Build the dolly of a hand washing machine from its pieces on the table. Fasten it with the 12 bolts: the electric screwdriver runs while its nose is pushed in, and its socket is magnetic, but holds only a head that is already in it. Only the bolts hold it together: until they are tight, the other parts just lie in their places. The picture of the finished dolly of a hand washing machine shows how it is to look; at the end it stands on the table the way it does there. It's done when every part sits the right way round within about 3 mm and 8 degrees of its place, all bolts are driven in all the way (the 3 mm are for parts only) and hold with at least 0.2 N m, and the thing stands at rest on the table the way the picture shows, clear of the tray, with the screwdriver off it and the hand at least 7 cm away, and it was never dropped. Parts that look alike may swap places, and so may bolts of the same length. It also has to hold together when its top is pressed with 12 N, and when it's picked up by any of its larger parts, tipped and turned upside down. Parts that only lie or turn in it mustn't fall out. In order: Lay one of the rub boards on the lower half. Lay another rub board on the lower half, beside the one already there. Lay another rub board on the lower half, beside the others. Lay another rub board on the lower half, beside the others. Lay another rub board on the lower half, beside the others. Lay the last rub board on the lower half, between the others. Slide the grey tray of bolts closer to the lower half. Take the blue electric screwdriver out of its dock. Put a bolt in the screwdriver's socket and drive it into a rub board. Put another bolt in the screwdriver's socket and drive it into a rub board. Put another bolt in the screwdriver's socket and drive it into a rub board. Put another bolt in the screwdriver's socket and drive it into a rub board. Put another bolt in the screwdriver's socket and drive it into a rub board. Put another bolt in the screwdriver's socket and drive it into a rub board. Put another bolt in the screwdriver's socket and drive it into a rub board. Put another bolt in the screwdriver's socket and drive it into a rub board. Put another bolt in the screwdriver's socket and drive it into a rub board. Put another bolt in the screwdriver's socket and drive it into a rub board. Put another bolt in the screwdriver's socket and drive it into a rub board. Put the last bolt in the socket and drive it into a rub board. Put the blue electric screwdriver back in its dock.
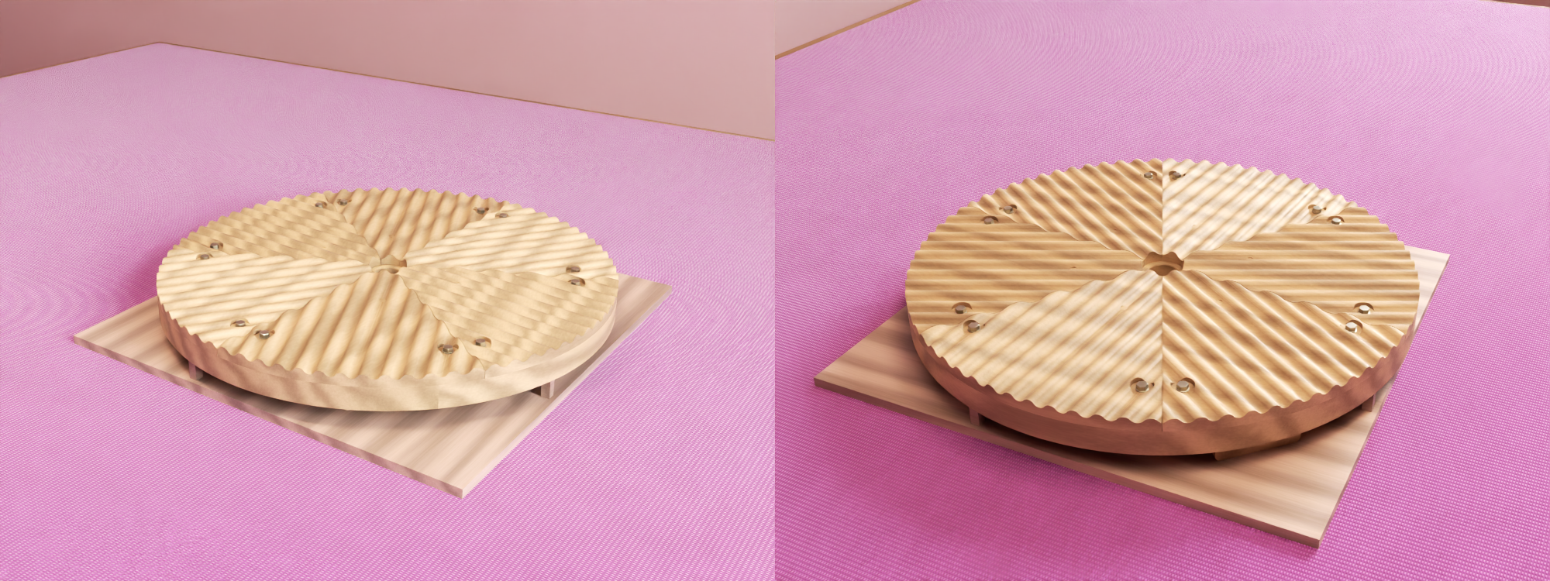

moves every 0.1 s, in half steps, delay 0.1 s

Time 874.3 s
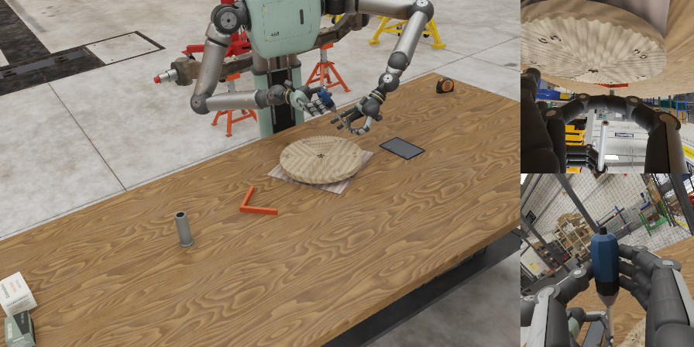C532 R535688658570484430444549433025t500477645i523520647m500519646r477519646e415714736 L559729669432562461550500414000t500508629i523416642m500494631r477415642e642651758

hold
Lr500504502
Li500502501r500504502
hold
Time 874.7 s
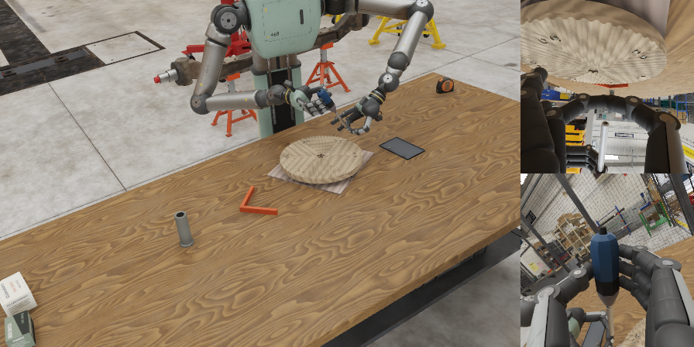C532 R535688658570484430444549433025t500477645i523520647m500519646r477519646e415714736 L559729669432562461550500414000t500508629i523421645m500494631r477420644e642651758

Lr500503501
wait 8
Lm500505498
hold
Lt500494495
hold
hold
hold
hold
hold
L496494500498500501500
L492488498496500502500
L490482499497500504500
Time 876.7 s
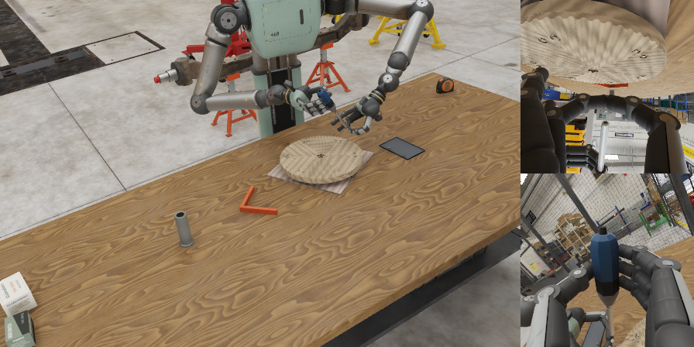C532 R535688658570484430444549433025t500477645i523520647m500519646r477519646e415714736 L559729669432562461550500414000t500508629i523422645m500494631r477423645e642651758

L490482499496500505500
L492484498
L492486498
L494486497
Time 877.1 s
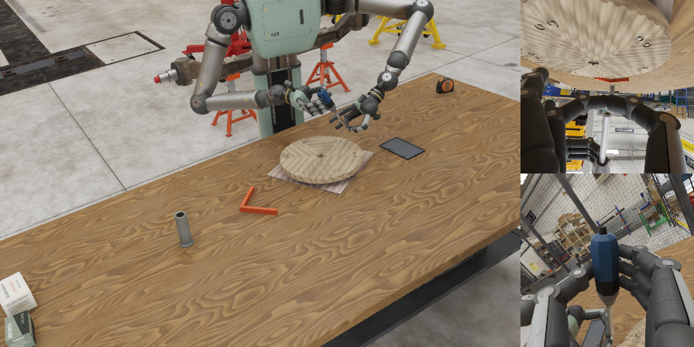C532 R535688658570484430444549433025t500477645i523520647m500519646r477519646e415714736 L557726668431559459550499414000t500508629i523422645m500494631r477423645e642651759

Ri500482493 L495488498
L493488499
L493490499
L493490499
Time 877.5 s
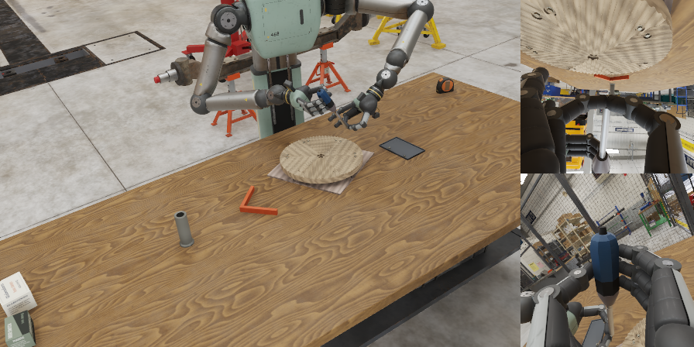C532 R535688658570484430444549433025t500477645i523520647m500519646r477519646e415714736 L556723668431559459550499414000t500508629i523422645m500494631r477423645e642650758

L493488499
L493486499
L492486498
L491484496498502501500
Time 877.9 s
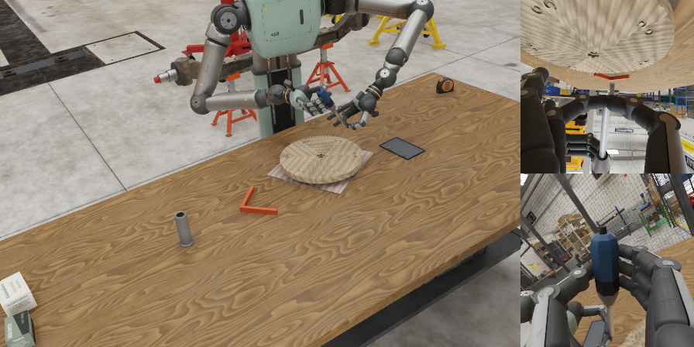C532 R535687658569484430444549433025t500477645i523520647m500519646r477519646e415714736 L555722667431560459550499414000t500508629i523422645m500494631r477423645e642649758

L491482496
L491484496
hold
hold
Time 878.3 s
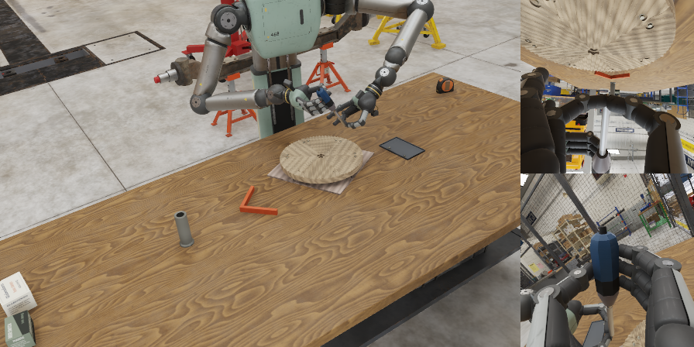C532 R535687657569484430444549433025t500477645i523520647m500519646r477519646e415713736 L554721667430559460550499413000t500508628i523422645m500494632r477423645e641649757

Lt500497499m500508494
L496494500
L498500501
L499500503
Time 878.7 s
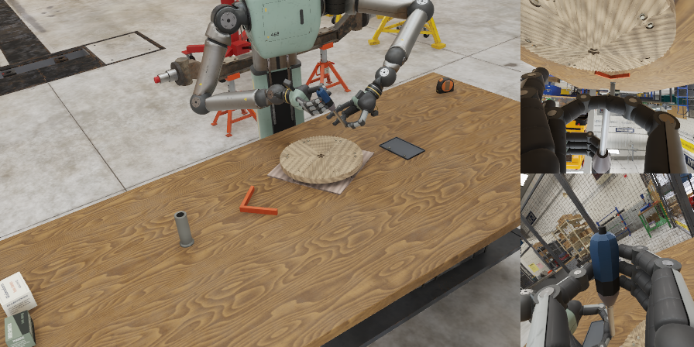C532 R535687657569484430444549433025t500477645i523520647m500519646r477519646e415713736 L554721667430559460550499413000t500507628i523422645m500496630r477423645e641649757

hold
hold
hold
hold
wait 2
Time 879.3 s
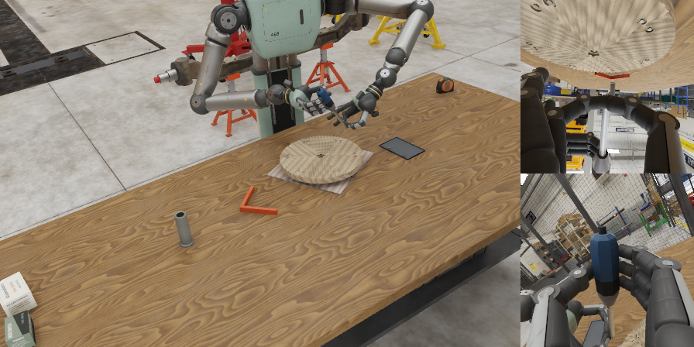C532 R535687658570484430444549433025t500477645i523520647m500519646r477519646e415713736 L555722667430559459550499413000t500507628i523422645m500496630r477423645e642650757

hold
hold
hold
hold
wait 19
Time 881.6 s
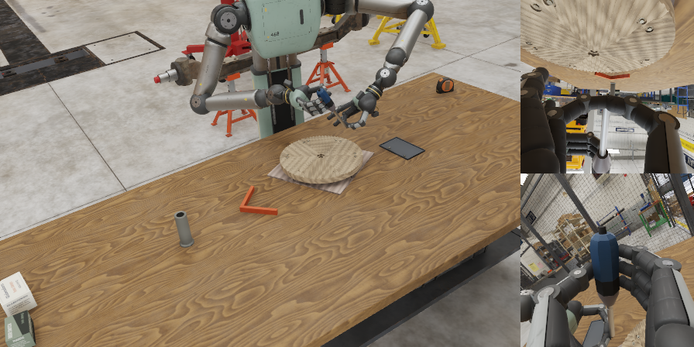C532 R535687658570484430444549433025t500477645i523520647m500519646r477519646e415713736 L555722667430559459550499413000t500507628i523422645m500496630r477423645e642650757

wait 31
Li500499500m500506496r500499500
L497496499t500500499i500491496m500502498r500491496
L498498501t500504500i500481489m500496499r500483491
L499502503t500506501i500482489m500493500r500483489
Ri500483494 L502506504t500506502i500487491r500488491
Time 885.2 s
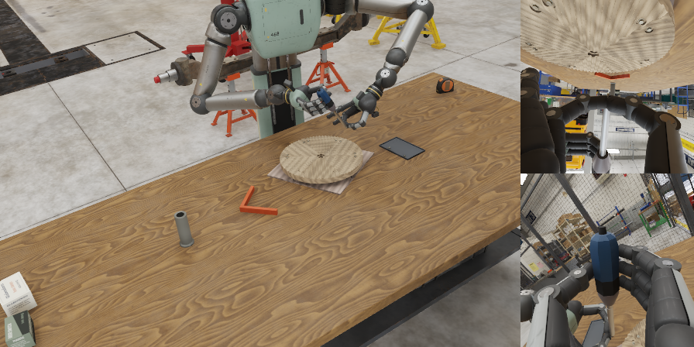C532 R535688658570484430444549433025t500477645i523520647m500519646r477519646e415713736 L555722667430559459550499413000t500508628i523409639m500494630r477411640e642650757

L506512506t500505501i500494495
R496496502 L512514509t500504501i500496496r500495496
R491490500 L522510511t500501500i500496496e505496509
R482482496 L535502510502498499500t500501500m500498500
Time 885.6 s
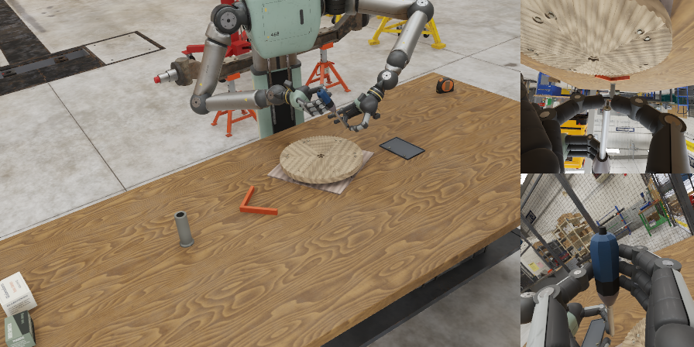C532 R535688658570484430444549433025t500477645i523520647m500519646r477519646e415714736 L557725668430559459550499413007t500514629i523401632m500489630r477406636e642651758

R470476491498498501500 L552500512507496501500t500501500i500497498
R460478485495492507500 L566504512516490500500r500496497
R450490475488484516500 L572510502534476500500
R445504466483478523500e414414456 L570514491551464497500r500496497
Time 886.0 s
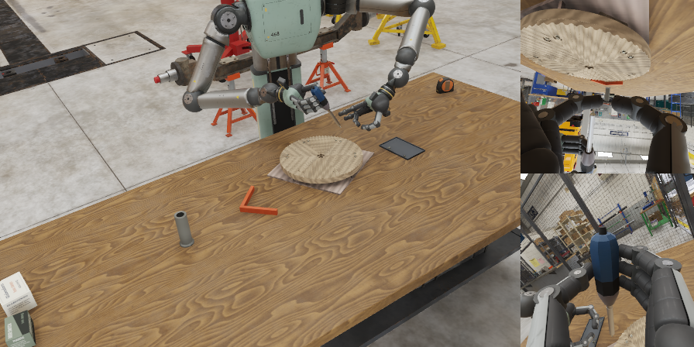C532 R528684655573485433445545430025t500477645i523520647m500519646r477519646e408709734 L569726670432562461555507417009t500514629i523397629m500487630r477402633e644649763

R445514462479474525500 L562516484555458497500r500496496
R449516464478472523500 L557518483553456494500
R450516466478472523500 L556520485551454493500r500497497
R450516466478472521500 L557516487550450491500r500497498
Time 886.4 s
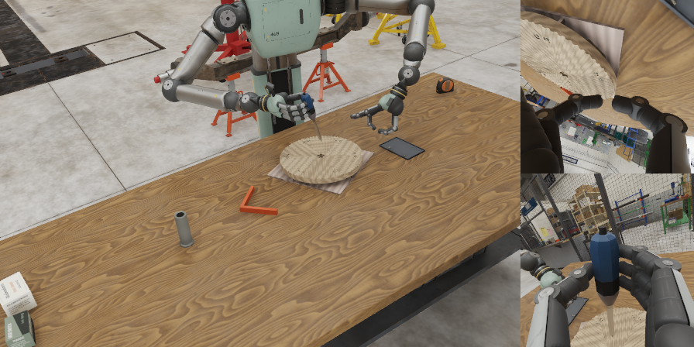C532 R517688648587491451454523414025t500477645i523520647m500519646r477519646e392692726 L584731667446578470578534447010t500515629i523397629m500487630r477401632e643645759

R453518469478472519500 L555516488547448490500
R457520471479474516500 L556518485543448488500r500497497e470486446
R465522478483480514500e500476475 L556520485541446487500
R475528484487486509500 L556520485540444485500
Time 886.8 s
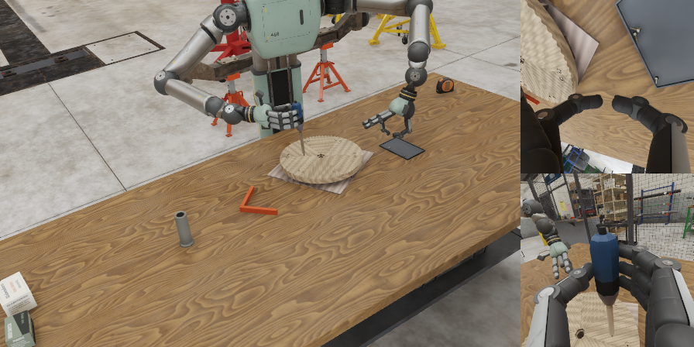C532 R508693641595497470470504405025t500477645i523520647m500519646r477519646e387681720 L597736664461590481592538494010t500515629i523397629m500487630r477398630e638643749

R489530492493492504500 L551526488534448484500
R498536501 L544536492526456486500
R501528502 L528544494515470490500
R500520504 L512548498506486494500
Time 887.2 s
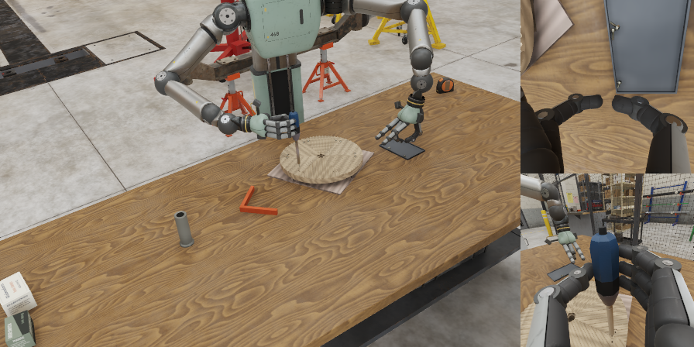C532 R505700639597499475475499403025t500477645i523520647m500519646r477519646e388681718 L607742661476597491590526535010t500515629i523397629m500487630r477397629e630643738

R500514504 L504542503503496496500
R502512504 L499528503
L499512503
hold
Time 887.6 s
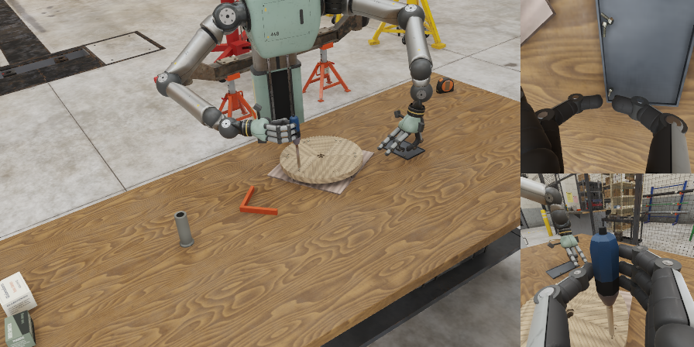C532 R506704639597499475475499403025t500477645i523520647m500519646r477519646e389683718 L608751661478597492589523539010t500515629i523397629m500487630r477397629e627648735

hold
hold
hold
hold
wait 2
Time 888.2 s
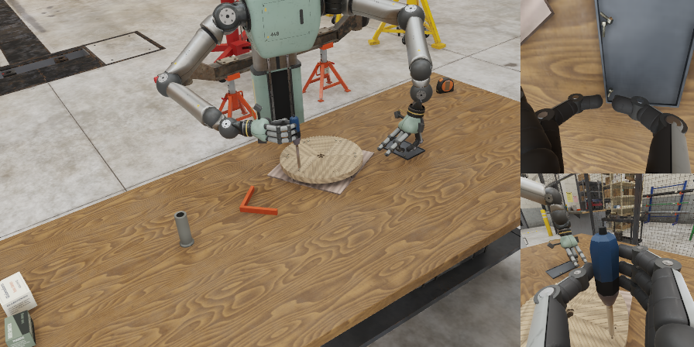C532 R506704639597499475475499403025t500477645i523520647m500519646r477519646e389683718 L608751661478597492589523539010t500515629i523397629m500487630r477397629e627648735

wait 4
R499498503
R497500504
R496502502
R498502501
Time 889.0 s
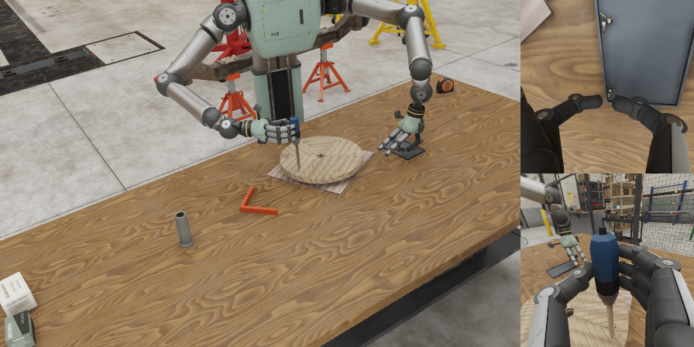C532 R505704639597499475475499403025t500477645i523520647m500519646r477519646e389683718 L608751661478597492589523539010t500515629i523397629m500487630r477397629e627648735

hold
hold
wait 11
R500500504
R502506508
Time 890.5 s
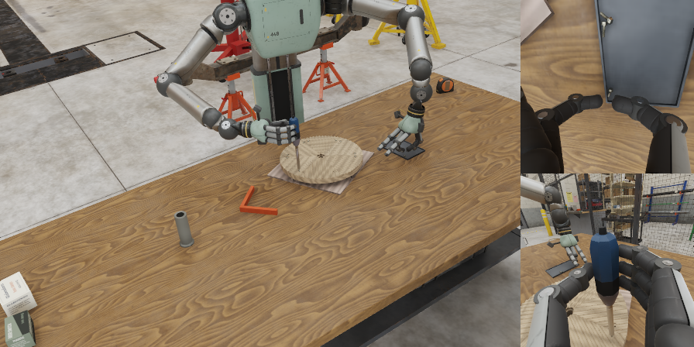C532 R505705639597499475475499403025t500477645i523520647m500519646r477519646e389683718 L608751661478597492589523539010t500515629i523397629m500487630r477397629e627648735

R503506505
R501502502
R498498501
hold
